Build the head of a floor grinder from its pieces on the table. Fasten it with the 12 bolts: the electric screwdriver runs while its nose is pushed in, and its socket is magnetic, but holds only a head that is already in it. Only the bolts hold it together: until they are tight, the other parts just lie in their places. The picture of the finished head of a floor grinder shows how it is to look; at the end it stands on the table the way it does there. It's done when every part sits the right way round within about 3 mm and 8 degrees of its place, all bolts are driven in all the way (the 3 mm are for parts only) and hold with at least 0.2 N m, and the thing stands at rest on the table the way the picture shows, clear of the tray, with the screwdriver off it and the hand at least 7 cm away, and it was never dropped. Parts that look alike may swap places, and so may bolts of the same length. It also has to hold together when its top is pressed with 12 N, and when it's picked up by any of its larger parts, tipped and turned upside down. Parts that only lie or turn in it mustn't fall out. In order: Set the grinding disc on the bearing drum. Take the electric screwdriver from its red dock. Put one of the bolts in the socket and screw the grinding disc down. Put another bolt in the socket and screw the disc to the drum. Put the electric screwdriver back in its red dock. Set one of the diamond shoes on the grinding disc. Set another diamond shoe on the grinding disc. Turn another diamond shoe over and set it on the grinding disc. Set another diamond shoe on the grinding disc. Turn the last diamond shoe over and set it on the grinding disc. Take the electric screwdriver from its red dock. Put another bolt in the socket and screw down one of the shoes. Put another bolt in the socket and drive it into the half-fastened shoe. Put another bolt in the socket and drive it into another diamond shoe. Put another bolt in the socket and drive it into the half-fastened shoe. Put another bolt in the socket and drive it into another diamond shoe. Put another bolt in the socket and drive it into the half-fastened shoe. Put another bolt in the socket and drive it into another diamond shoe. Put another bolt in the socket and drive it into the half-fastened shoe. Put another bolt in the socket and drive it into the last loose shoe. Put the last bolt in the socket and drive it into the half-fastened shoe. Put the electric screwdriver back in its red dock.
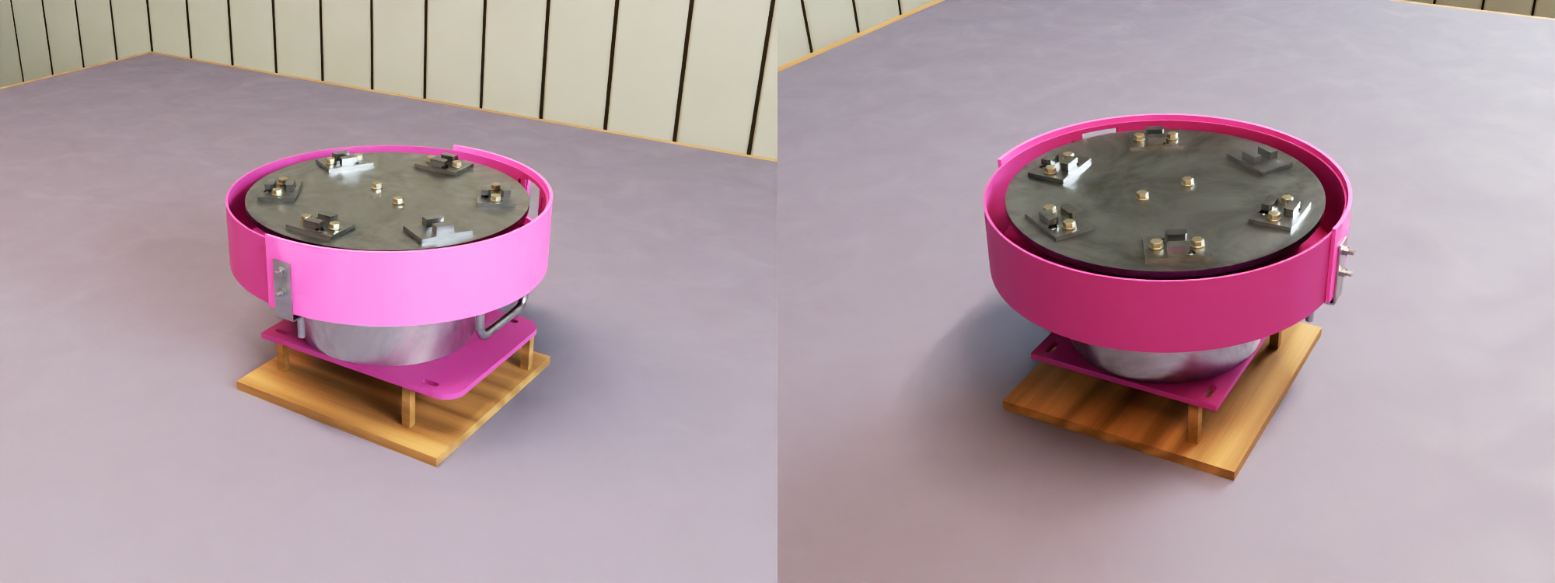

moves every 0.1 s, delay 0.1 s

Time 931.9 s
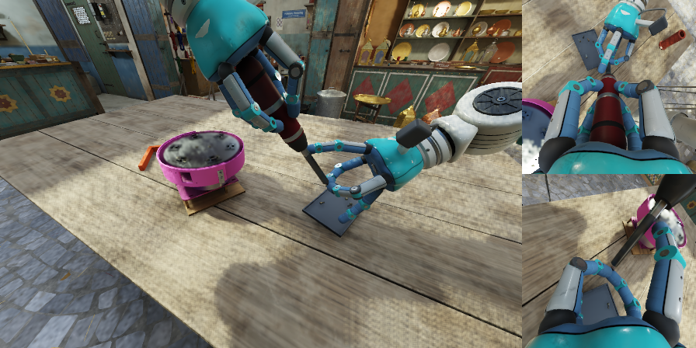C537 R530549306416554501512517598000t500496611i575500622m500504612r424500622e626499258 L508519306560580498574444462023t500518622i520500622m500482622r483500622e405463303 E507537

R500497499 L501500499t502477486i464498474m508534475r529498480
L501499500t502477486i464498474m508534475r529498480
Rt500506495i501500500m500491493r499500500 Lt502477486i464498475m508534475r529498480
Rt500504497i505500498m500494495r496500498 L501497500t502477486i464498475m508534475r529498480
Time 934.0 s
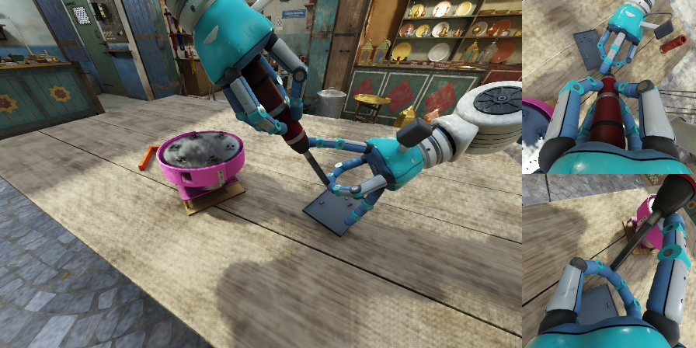C537 R530548306416554501512517598000t500496611i586500616m500504612r413500615e626499258 L509520307560580498576443469023t500518622i520500622m500482622r484500622e406464303 E507537

L501498498479473500500t502477486i464498474m508534475r529498480
Rr500500501 L501498499478472500500t502477486i464498474m508534475r529498480
L501498499479472500500t502477486i464498475m508534475r529498480e501499500
L501498500479472500500t502477486i464498475m508534475r529498480
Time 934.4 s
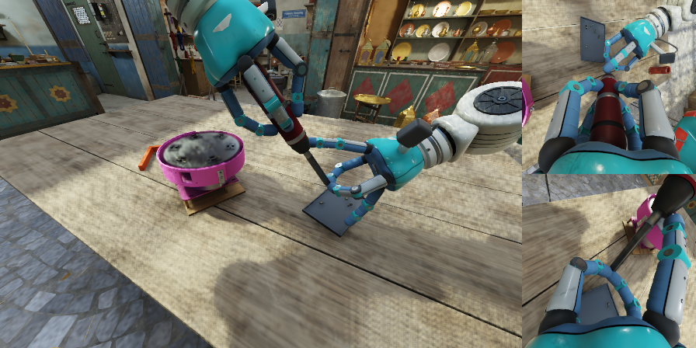C537 R530548306416554501512517598000t500496611i586500616m500504611r413500615e626499258 L509519307560580498579441516023t500518622i520500622m500482622r484500622e406465303 E507537

R500499499 L501498500480473500500t502477486i464498474m508534474r529498480
L500498500481475500500t502477486i464498474m508534475r529498480
Lt502477486i464498474m508534475r529498480
Rr499500499 L500497500501501500500t502477486i464498474m508534476r529498480
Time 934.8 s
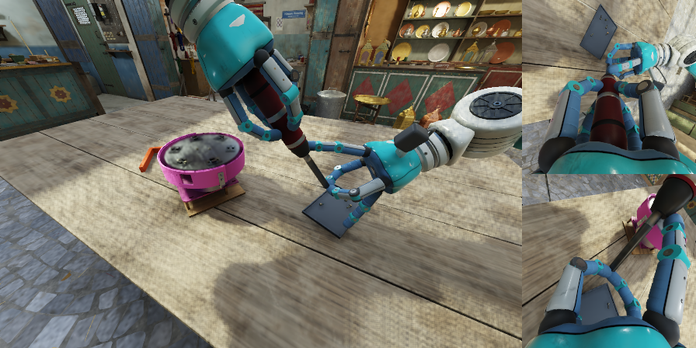C537 R530550306416554501512517598000t500496611i586500616m500504611r413500616e625500257 L510521307561579498563454563023t500519622i520500622m500482622r484500622e406467303 E507537

L500497499502502500500t502477486i464498474m508534476r529498480
L500497499495494500500t502477486i464498474m508534476r529498481
Rr501500500 L500498500t502477486i464498474m508534475r529498480
Rr501500500 L500498500501501500500t502477486i464498474m508534475r529498480
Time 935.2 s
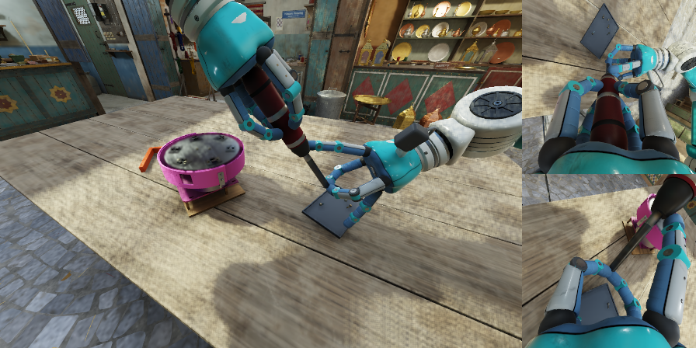C537 R530550306416554501512517598000t500496611i586500616m500504611r412500615e625500257 L510521307561579497560456567023t500519622i520500622m500482622r484500622e406467303 E507537

R500498499500500500500 L500498499504504500500t502477486i464498474m508534476r529498480
Lt502477486i464498474m508534476r529498481
R499498499 Lt502477486i464498474m508534476r529498481
Lt502477486i464498474m508534475r529498480
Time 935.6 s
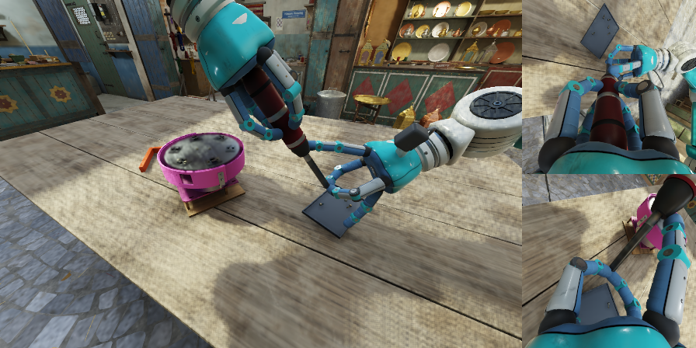C537 R530550306416554501512517598000t500496611i586500616m500504611r414500615e625500257 L510521307561579498562455565023t500519622i520500622m500482622r484500622e406467303 E507537

Lt502477486i464498474m508534475r529498480
Lt502477486i464498474m508534476r529498481
Lt502477486i464498474m508533476r529498481
Lt502477486i464498474m508534476r529498481
Lt502477486i464498474m508534475r529498480
Lt502477486i464498474m508534475r529498480
Lt502477486i464498474m508534476r529498481
Lt502477486i464498474m508533476r529498481
Lt502477486i464498474m508533476r529498481
L499497499t502477486i464498474m508534476r529498481
L498497499499499499500t502477486i464498474m508534475r529498480
L499497499494492499500t502477486i464498474m508534475r529498480
L499497499488484500500t502477486i464498474m508534476r529498481
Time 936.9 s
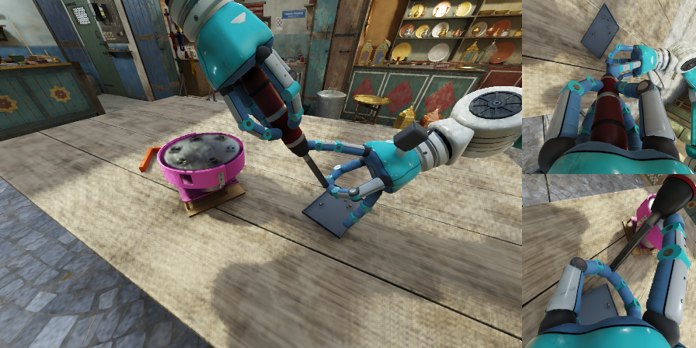C537 R530550306416553501512517598000t500496611i586500616m500504611r414500615e625500258 L509521307561579497560456567023t500519622i520500622m500482622r484500622e405467303 E507537

L500497499484478500500t502477486i464498474m508534476r529498481
L500497500482476500500t502477486i464498474m508534475r529498480
L500497500491488500500t502477486i464498474m508534475r529498480
L501498500503503500500t502477486i464498474m508534475r529498480
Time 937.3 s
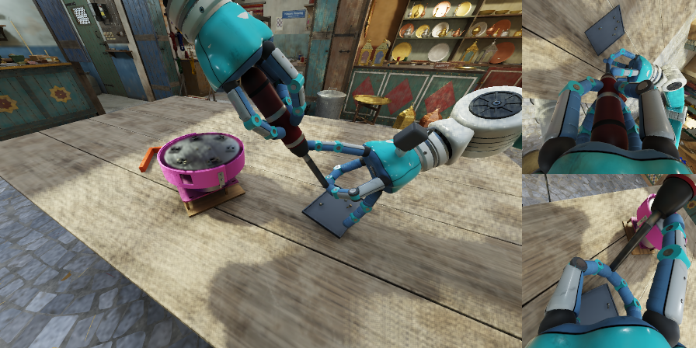C537 R530550306416554501512517598000t500496611i586500616m500504611r414500615e625500258 L510521307562579498538473589023t500519622i520500622m500482622r484500622e405468303 E507537

L501498499504505500500t502477485i464498474m508534475r529498480
L500498499500499500500t502477486i464498475m508534476r529498481
Lt502477486i464498475m508534476r529498481
L499497499499499500500t502477486i464498474m508534476r529498481
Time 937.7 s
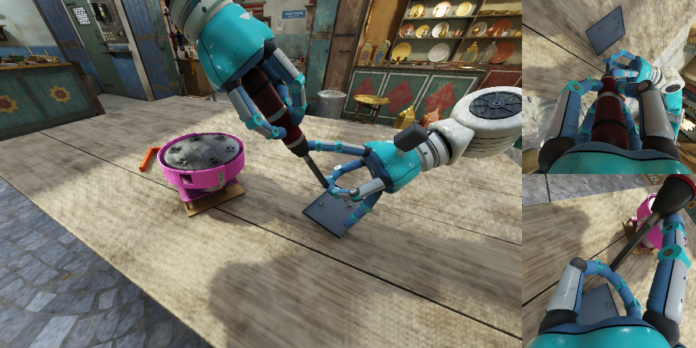C537 R530550306416554501512517598000t500496611i586500616m500504611r414500615e625500257 L510521307561579498539473588023t500519622i520500622m500482622r484500622e405468303 E507537

Lt502477486i464498474m508534476r529498481
Lt502477486i464498474m508534476r529498481
Lt502477486i464498474m508534475r529498481
Lt502477486i464498474m508534475r529498481
Lt502477486i464498474m508534476r529498481
Lt502477486i464498474m508534476r529498481
Lt502477486i464498474m508534476r529498481
Lt502477485i464498474m508534475r529498480
Lt502477486i464498474m508534476r529498481
Lt502477485i464498474m508534475r529498480
Lt502477486i464498474m508534476r529498481
Lt502477486i464498474m508534476r529498481
Lt502477486i464498474m508534476r529498481
Lt502477486i464498474m508534476r529498481
Lt502477486i464498474m508534476r529498481
Lt502477486i464498474m508534476r529498481
Lt502477486i464498474m508534476r529498481
Lt502477486i464498474m508534476r529498481
Lt502477486i464498474m508534476r529498481
Rm500494496 Lt502477486i464498474m508534476r529498481
Lt502477486i464498474m508534476r529498481
Lt502477486i464498474m508534476r529498481
Lt502477486i464498474m508534476r529498481
Lt502476486i464498474m508534476r529498481
Lt502476486i464498474m508534476r529498481
Lt502476486i464498474m508534476r529498481
Lt502476486i464498474m508534476r529498481
Lt502476485i464498474m508534476r529498481
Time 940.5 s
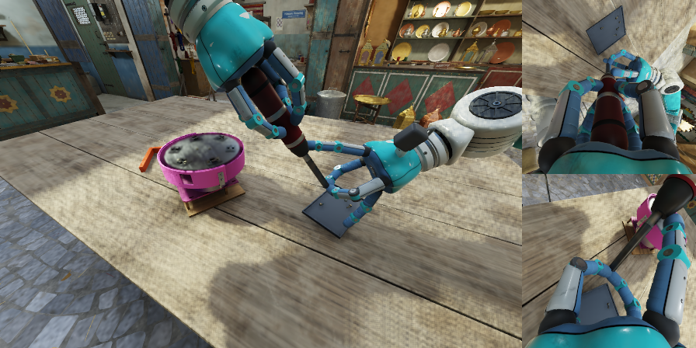C537 R530550306416554501512517598000t500496611i586500616m500504612r414500615e625500258 L510521307561579497538474589023t500519622i520500622m500482622r484500622e405468303 E507537

Lt502476485i464498474m508534476r529498481
Lt502476485i464498474m508534476r529498481
Lt502476485i464498474m508534476r529498481
Lt502476485i464498474m508534476r529498481
Lt502476485i464498474m508534476r529498481
Lt502476485i464498474m508534476r529498481
Lt502476485i464498474m508534476r529498481
Lt502476485i464498474m508534476r529498481
Lt502476485i464498474m508534476r529498481
Lt502476485i464498474m508534476r529498481
Lt502476485i464498474m508534476r529498481
Lt502476485i464498474m508533476r529498481
Lt502476485i464498474m508533476r529498481
Lt502476485i464498474m508533476r529498481
Lt502476485i464498474m508533476r529498481
Lt502476485i464498474m508533476r529498481
Lt502476485i464498474m508533476r529498481
Lt502476485i464498474m508533476r529498481
Lt502476485i464499474m508533476r529498481
R499498499 Lt502476485i464499474m508533476r529498481
Lt502476485i464499474m508533476r529498481
Rt500502498m500496497 Lt502476485i464499474m508533476r529498481
Rt500501500m500499500 Lt502476485i464499474m508533476r529498481
R499497499t500499500m500501500 Lt502476485i464499474m508533476r529498481
Rt500497500m500503500 Lt502476485i464499474m508533476r529498481
Rt500495500m500505500 Lt502476485i464499474m508533476r529498481
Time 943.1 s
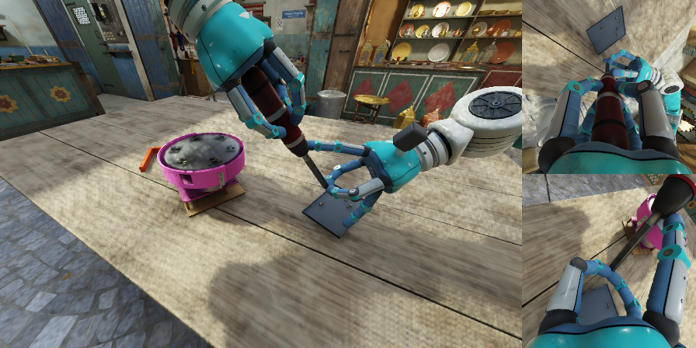C537 R530550306416554501512517598000t500496612i586500616m500505612r414500615e625500258 L510520307561579497538474589023t500519622i520500622m500482622r484500622e405468303 E507537

Rt500494500i502500498m500506500r498500499 Lt502476485i464499474m508533476r529498481
Rt500495500i505500497m500504500r495500497 Lt502476485i464499474m508533476r529498481
Ri508500494r494500496 Lt502476485i464499474m508533476r529498481
Rm500501500r494500496 Lt502476485i464499474m508533476r529498481
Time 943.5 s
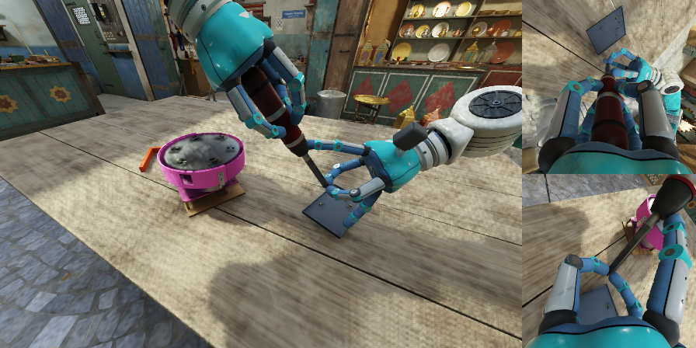C537 R530550306416554501512517598007t500490612i587500615m500510611r412500614e625500258 L510520307561579497538474589023t500519622i520500622m500482622r484500622e405468303 E507537

Ri506500495r495500496 Lt502476485i464499474m508533476r529498481
R501498499t500501500r496500497 Lt502476485i464499474m508533476r529498481
R503497500 Lt502476484i464499474m508533476r529498481
R507496500i503500497r498500498 L499497499t502476484i464499474m508533476r529498481
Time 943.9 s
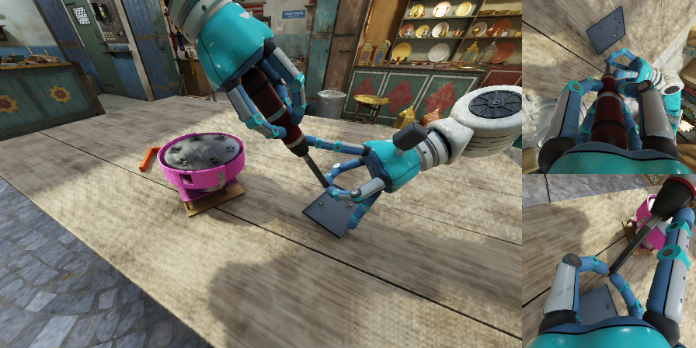C537 R530549306416554501512517598008t500489612i594500611m500510611r405500610e625500258 L510521307561579497538474589023t500519622i520500622m500482622r484500622e405468303 E507537

R512496499i501500499 L495497499t502476485i464499474m508533476r529498481
R517496499501499499500 L489496500t502476485i464499474m508533476r529498481
R522498502503498496500r498500498 L482493499t502476485i464499474m508533476r529498481
R524502507507495491500 L478488501500500501500t502476485i464499474m508533476r529498481
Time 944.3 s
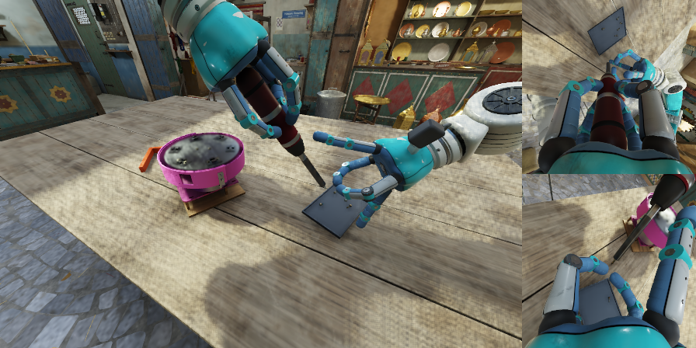C537 R535549306416554501511517598008t500490611i595500609m500511611r405500610e627499255 L507520308561579497538474589023t500518622i520500622m500482622r484500622e403468302 E507537

R521507513513489483500 L479481505500500503500t502476485i464499474m508533476r529498481
R518514519518483475500 L481477514501500508500t502476485i464499474m508533476r529498481
R515519523520477469500 L482476525501500515500t502476485i464499474m508533476r529498481
R513521525519472466500e470478538 L482479535500500522500t502476485i464499474m508533476r529498481
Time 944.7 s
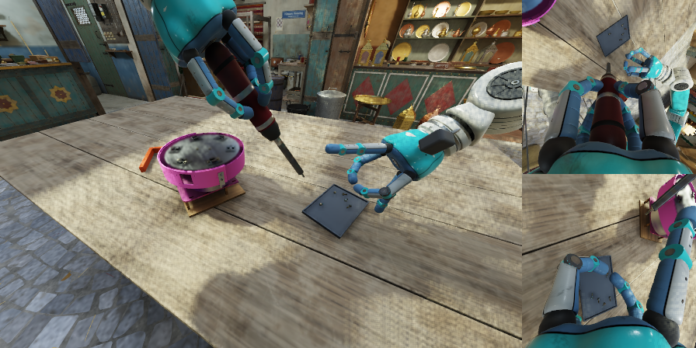C537 R545553312432573500497497600008t500490612i595500609m500511611r405500610e627492260 L498514311556583498539475589023t500518622i520500622m500482622r484500622e397462299 E507537

R512521527516469465500 L483484544500500527500t502476485i464499474m508533476r529498481e536472511
R512521527511470467500 L483489546500500528500t502476485i464499474m508533476r529498481
R512522525507473471500 L485493542500500526500t502476485i464499474m508533476r529498481
R509520518504479478500 L488498532500500520500t502476485i464499474m508533476r529498481
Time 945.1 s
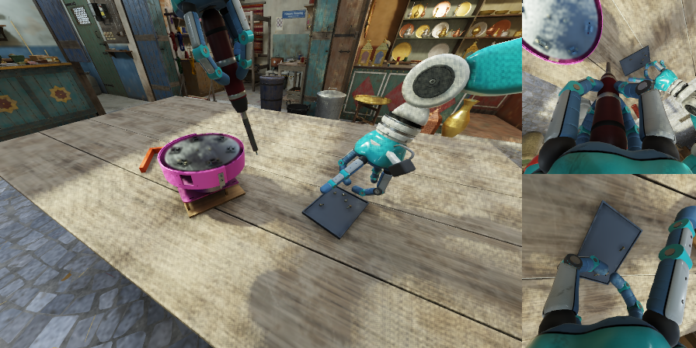C537 R552565324476597499449488585008t500490612i595500609m500511611r405500610e611485276 L490508329523597498546491589023t500518622i520500622m500482622r484500622e410452303 E507537

R505513510502487486500 L493499520501500513500t502476485i464499474m508533476r529498481
R503507503501494493500 L496500509501500507500t502476485i464499474m508533476r529498481
R501502500500498498500 L498499502501500503500t502476485i464499474m508533476r529498481
Lt502476485i464499473m508533476r529498481
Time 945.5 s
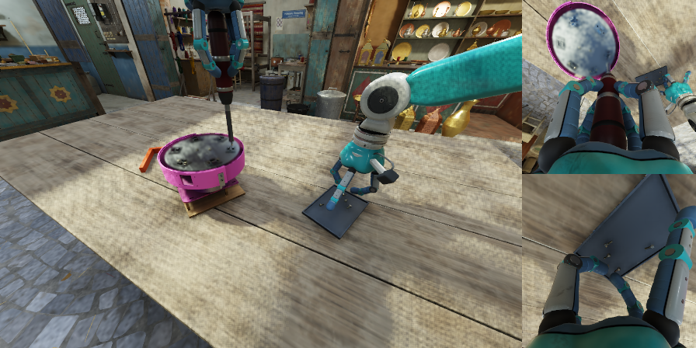C537 R556571330500600500430500571008t500490612i595500609m500511611r405500610e600486281 L486509339501600498546501589023t500518622i520500622m500482622r484500622e421450305 E507537

Lt502476485i463499473m508533476r529498481
Lt502476485i464499474m508533476r529498481
Lt502476485i464499474m508533476r529498481
Lt502476485i464499474m508533476r529498481
Lt502476485i464499474m508533476r529498481
Lt502476485i464499474m508533476r529498481
Lt502476485i464499474m508533476r529498481
Lt502476485i464499474m508533476r529498481
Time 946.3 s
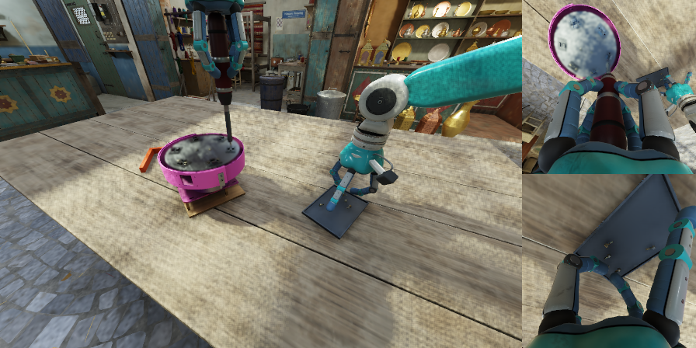C537 R556572330500600500430500571008t500490612i595500609m500511611r405500610e600487281 L485509339501600498547501588023t500518622i520500622m500482622r484500622e422450305 E507537

Lt502476485i464499474m508533476r529498481
L500498499t502476485i464499474m508533476r529498481
L499500500t502476485i464499474m508533476r529498481
L499503501t502476485i464499474m508533476r529498481
L499505501t502476485i464499474m508533476r529498481
L499505500t502476485i464499474m508533476r529498481
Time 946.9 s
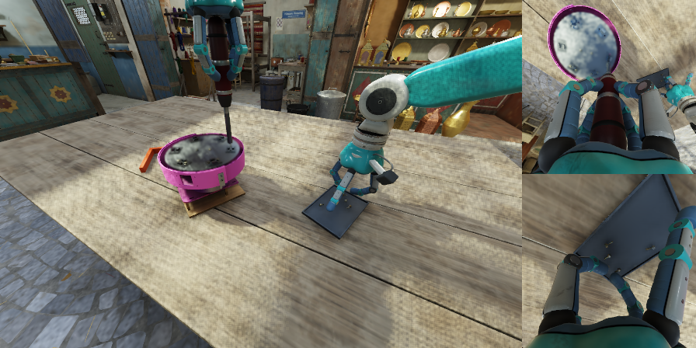C537 R556572330500600500430500571008t500490612i595500609m500511611r405500610e600487281 L485510340501600498547501589023t500518622i520500622m500482622r484500622e422451305 E507537

L499503499t502476485i464499474m508533476r529498481
L500501498t502476485i464499474m508533476r529498481
L499501498t502476485i464499474m508533476r529498481
L499502498t502476485i464499474m508533476r529498481
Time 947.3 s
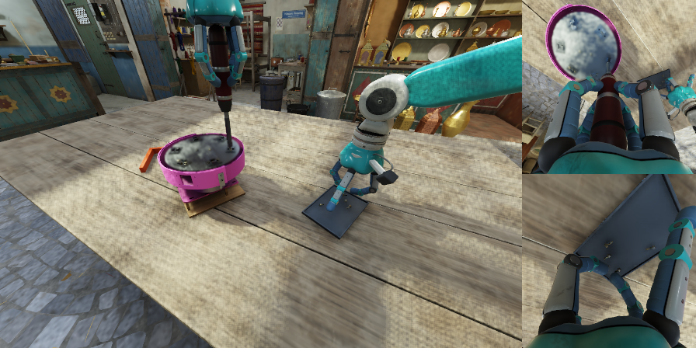C537 R556572330500600500430500571008t500490612i595500609m500511611r405500610e600487281 L485512340501600498547501588023t500518622i520500622m500482622r484500622e421452305 E507537

L499502499t502476485i464499474m508533476r529498481
Lt502476485i464499475m508533477r529498481
Lt502476485i464499475m508533477r529498481
Lt502476485i464499474m508533476r529498481
Lt502476485i464499474m508533476r529498481
Lt502476485i464499475m508533477r529498481
Lt502476485i464499475m508533477r529498481
Lt502476485i464499475m508533477r529498481
Lt502476485i464499475m508533477r529498481
Lt502476485i464499475m508533477r529498481
Lt502476485i464499475m508533477r529498481
Lt502476485i464499475m508533477r529498481
Lt502476485i464499475m508533477r529498481
L500499499t502476485i464499475m508533477r529498481
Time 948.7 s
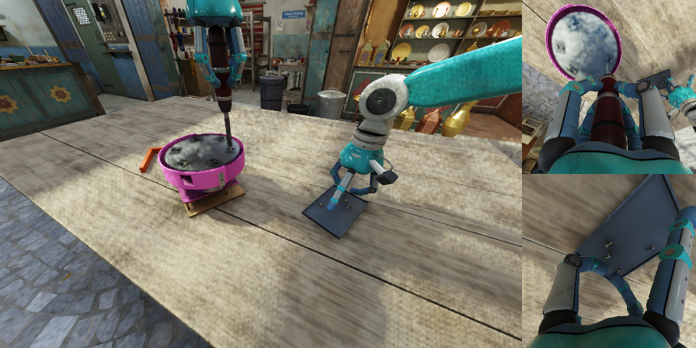C537 R556572330500600500430500571008t500490612i595500609m500511611r405500610e600487281 L485513340501600498547501589023t500518622i520500622m500482622r484500622e421452306 E507537

L500497498t502476485i464499475m508533477r529498481
L500497498t502476485i464499474m508533476r529498481
L500496498t502476485i464499474m508533476r529498481
L500497498t502476485i464499474m508533476r529498481
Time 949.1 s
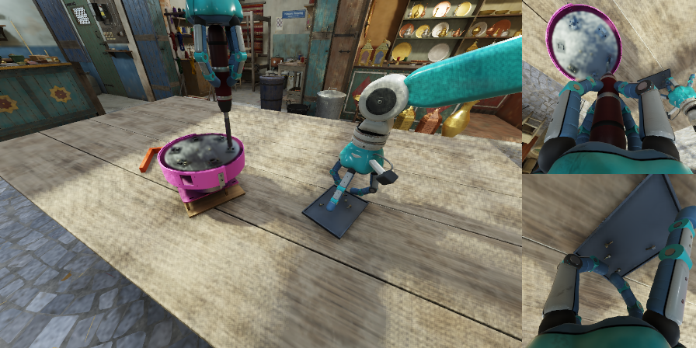C537 R556572330500600500430500571008t500490612i595500609m500511611r405500610e600487281 L485512340501600498547501588023t500518622i520500622m500482622r484500622e421452305 E507537

L500498499t502476485i464499474m508533476r529498481
L500501499t502476485i464499474m508533476r529498481
L500502499t502476485i464499474m508533476r529498481
L500501499t502476485i464499474m508533476r529498481
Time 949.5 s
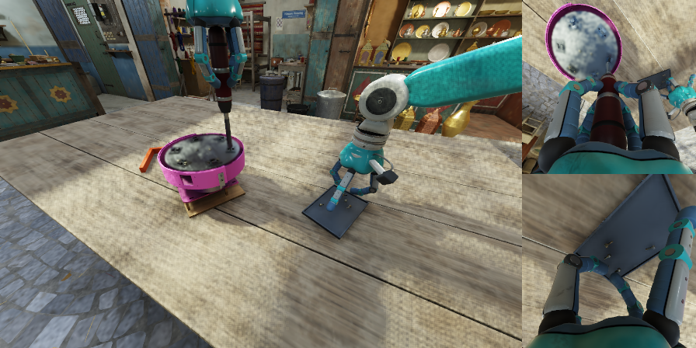C537 R556572330500600500430500571008t500490612i595500609m500511611r405500610e600487281 L485513340501600498547501588023t500518622i520500622m500482622r484500622e421452305 E507537

Lt502476485i464499474m508533476r529498481
Lt502476485i464499474m508533476r529498481
Lt502476485i464499474m508533476r529498481
Lt502476485i464499474m508533476r529498481
Lt502476485i464499474m508533476r529498481
Lt502476485i464499474m508533476r529498481
Lt502476485i464499474m508533476r529498481
Lt502476485i464499474m508533476r529498481
Lt502476485i464499474m508533476r529498481
L500500499t502476485i464499474m508533476r529498481
L500502499t502476485i464499474m508533476r529498481
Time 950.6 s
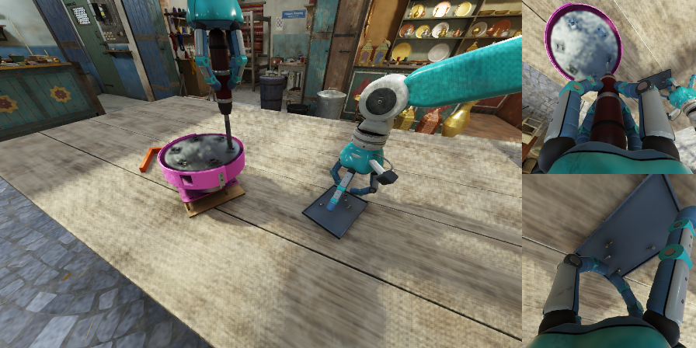C537 R556572330500600500430500571008t500490612i595500609m500511611r405500610e600487281 L485514340501600498547501588023t500518622i520500622m500482622r484500622e421453306 E507537

Lt502476485i464499475m508533477r529498481
Lt502476485i464499475m508533477r529498481
Lt502476485i464499475m508533477r529498481
Lt502476485i464499475m508533477r529498481
L499502498t502476485i464499475m508533477r529498481
L499503498t502476485i464499475m508533477r529498481
L499503499t502476485i464499475m508533477r529498481
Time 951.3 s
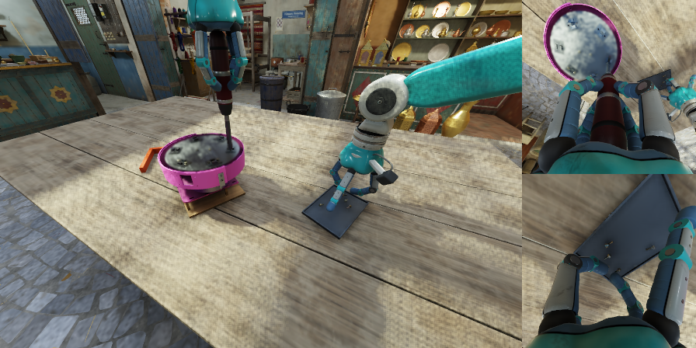C537 R556572330500600500430500571008t500490612i595500609m500511611r405500610e600487281 L485514340501600498547501588023t500518622i520500622m500482622r484500622e421453306 E507537

Lt502476485i464499475m508533477r529498481
L500503499t502476485i464499475m508533477r529498481
Lt502476485i464499475m508533477r529498481
L499504499t502476485i465499475m508533477r529498481
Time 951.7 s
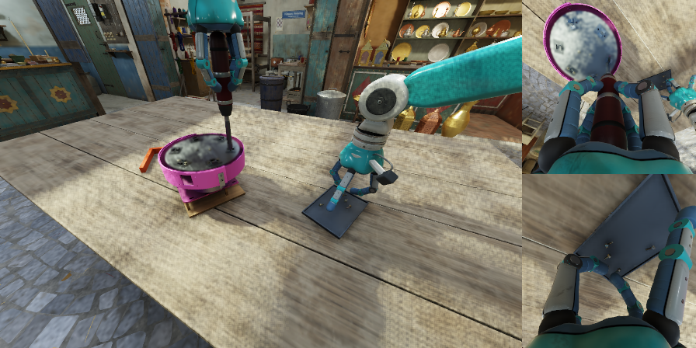C537 R556572330500600500430500571008t500490612i595500609m500511611r405500610e600487281 L485514340501600499547501588023t500518622i520500622m500482622r484500622e421453306 E507537

Lt502476485i465499475m508533477r529498481
Lt502476485i464499475m508533477r529498481
Lt502476485i464499475m508533477r529498481
Lt502476485i464499475m508533477r529498481
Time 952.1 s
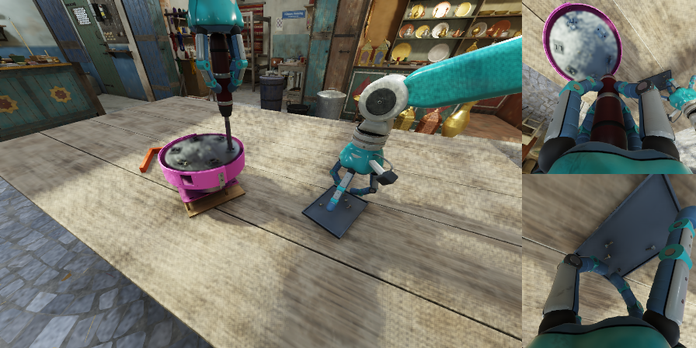C537 R556572330500600500430500571008t500490612i595500609m500511611r405500610e600487281 L485515340501600499547501588023t500518622i520500622m500482622r484500622e421453306 E507537

Lt502476485i465499475m508533477r529498481
L499503498t502476485i465499475m508533477r529498481
Lt502476485i464499475m508533477r529498481
L499503499t502476485i464499475m508533477r529498481
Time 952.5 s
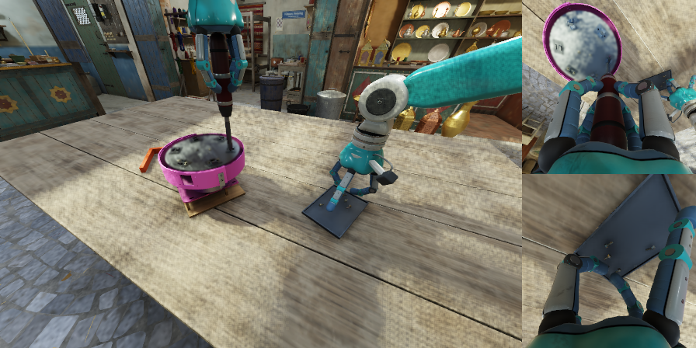C537 R556572330500600500430500571008t500490612i595500609m500511611r405500610e600487281 L485515340501600499547501588023t500518622i520500622m500482622r484500622e421453306 E507537

Lt502476485i464499475m508533477r529498481
R501501498500501500500 L500504499t502476485i465499475m508533477r529498481
R501506497500502500500 Lt502476485i464499475m508533477r529498481
R501509497500502499500 Lt502476485i465499475m508533477r529498481
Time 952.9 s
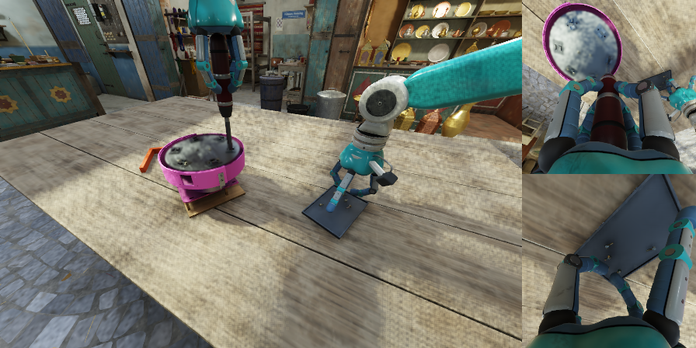C537 R556573329500600500430500572008t500490612i595500609m500511611r405500610e600487281 L485515340501600499547501589023t500518622i520500622m500482622r484500622e421453306 E507537

R501510498500502499500 Lt502476485i465499475m508533477r529498481
R501509498500502500500 Lt502476485i465499475m508533477r529498481
R500507498500502500500 Lt502476485i464499475m508533477r529498481
R500505499 Lt502476485i464499475m508533477r529498481
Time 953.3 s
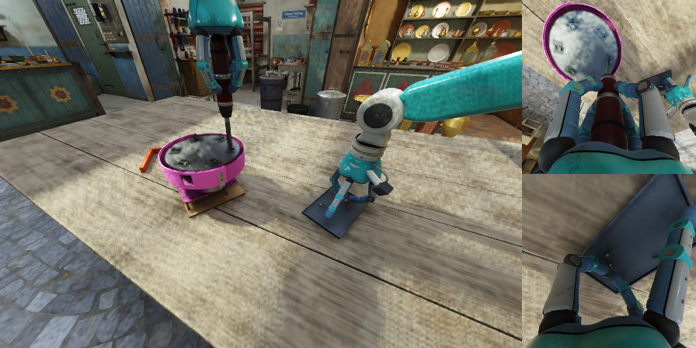C537 R556577329500600500433500574008t500490612i595500609m500511611r405500610e599490281 L485515340501600499546501589023t500518622i520500622m500482622r484500622e421454306 E507537

R500504500 Lt502476485i465499475m508533477r529498481
R501503500 Lt502476485i465499475m508533477r529498481
R500503500 Lt502476485i464499475m508533477r529498481
R500503500 L499504498t502476485i464499475m508533477r529498481
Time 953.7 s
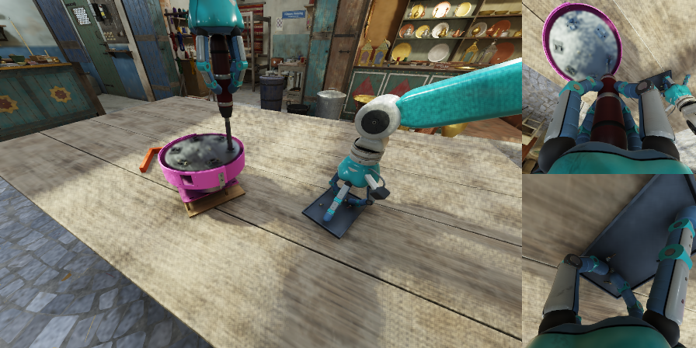C537 R556580329500600500433501575008t500490612i595500609m500511611r405500610e598492281 L485515340501600499547501589023t500518622i520500622m500482622r484500622e421454306 E507537

R500504499 Lt502476485i464499475m508533477r529498481
R501504499 L499503499t502476484i465499475m508533476r529498481
R501504499500500500500t500501501m500498501r499500499 Lt502476484i465499475m508533476r529498481
Rt500504501m500496501 L500504500t502476485i464499475m508533477r529498481
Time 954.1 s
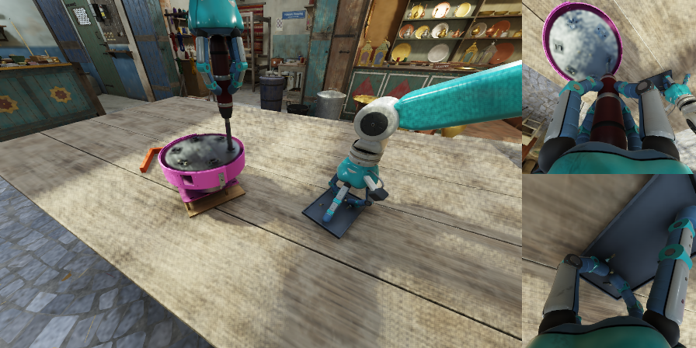C537 R556580329500600500433500574006t500491610i595500609m500510610r405500610e598492281 L485516340501600499547501588023t500518622i520500622m500482622r484500622e421454306 E507537

Lt502476485i464499475m508533477r529498481
Rt500503502m500497502r498500498 Lt502476485i465498475m508533476r529498481
Rt500499501m500500501 Lt502476485i465498475m508533476r529498481
Rt500501499i499500501m500497498r500500499 Lt502476485i465498475m508533476r529498481
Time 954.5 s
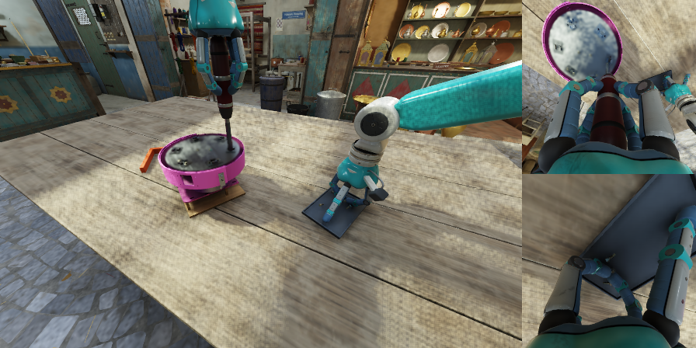C537 R556580329500600501433500575000t500495610i595500609m500506610r406500610e598492281 L485516340501600499547501589023t500518622i520500622m500482622r484500622e421454306 E507537

Ri498500502m500497497r501500501 Lt502476485i464498475m508533477r529498481
R501499498t500502499i497500502m500496498r501500501 Lt502476485i464498475m508533477r529498481
R501494498t500503499i496500503m500495498r501500501 Lt502476485i465498475m508533476r529498481
R501487499i496500503m500494497r502500501 Lt502476485i465498475m508533476r529498481
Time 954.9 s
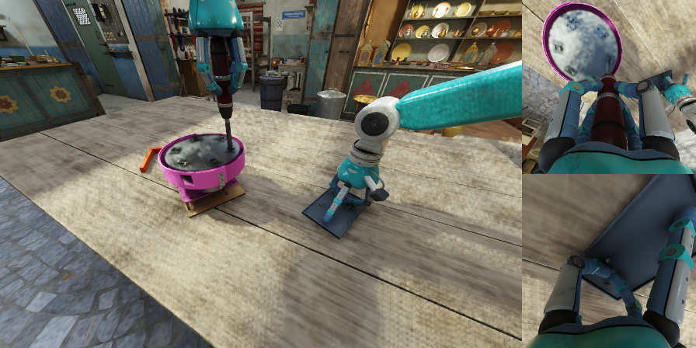C537 R557580329500600500433500575000t500494610i594500611m500506609r408500612e598492281 L485516340501600499547501589023t500518622i520500622m500482622r484500622e421454306 E507537

R500483499t500504498i495500504m500493496r503500502e506487502 Lt502476485i465498475m508533476r529498481
R500487499t500505497i495500504m500492495r503500502 Lt502476485i464498475m508533477r529498481
R500494499t500505496i495500504m500492494r506500504 L499503499t502476485i465498475m508533476r529498481
Rt500506495i494500504m500490492 Lt502476485i465498475m508533476r529498481
